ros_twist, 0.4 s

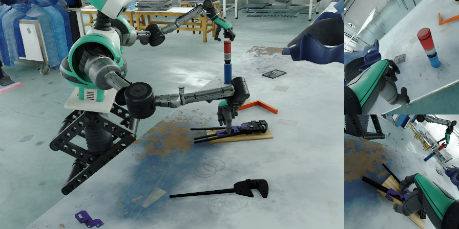R 543 -313 67, -1 3 -100, -19 98 4, 46, tips 15 16 124, 24 78 125, 7 77 125, -10 40 66, -22 39 60. L 636 449 183, -1 2 -100, -89 46 2, 27, tips 16 -18 107, 16 -76 107, 6 -44 74, -10 -40 66, -21 -39 60. Base. Camera 401 -1540 720, -4 90 -43, 100 0 -9

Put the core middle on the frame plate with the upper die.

right_twist: {linear: {x: -0.028, y: -0.005, z: -0.044}, angular: {x: 0.00, y: -0.02, z: 0.00}}
right_gripper: {position: 0.046}
right_thumb: {thumb_x: 0.000, thumb_y: 0.000, thumb_z: 0.000}
right_index: {index_x: 0.000, index_y: 0.000, index_z: 0.000}
right_middle: {middle_x: 0.000, middle_y: 0.000, middle_z: 0.000}
right_ring: {ring_x: 0.000, ring_y: 0.000, ring_z: 0.000}
right_little: {little_x: 0.000, little_y: 0.000, little_z: 0.000}
left_twist: {linear: {x: 0.000, y: 0.000, z: 0.000}, angular: {x: 0.00, y: 0.00, z: 0.00}}
left_gripper: {position: 0.027}
left_thumb: {thumb_x: 0.000, thumb_y: 0.000, thumb_z: 0.000}
left_index: {index_x: 0.000, index_y: 0.000, index_z: 0.000}
left_middle: {middle_x: 0.000, middle_y: 0.000, middle_z: 0.000}
left_ring: {ring_x: 0.000, ring_y: 0.000, ring_z: 0.000}
left_little: {little_x: 0.000, little_y: 0.000, little_z: 0.000}
cmd_vel: {linear: {x: 0.000, y: 0.000}, angular: {z: 0.000}}
